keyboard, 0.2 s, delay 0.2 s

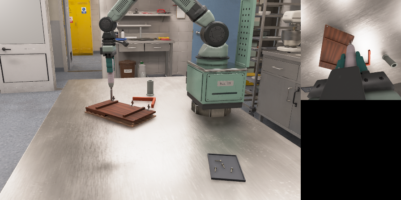R -202 244 1348, 2 100 0, 8 0 100, 32. Camera 443, 0 29 96, 100 0 0

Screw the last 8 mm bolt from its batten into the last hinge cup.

> f1 s1 x31
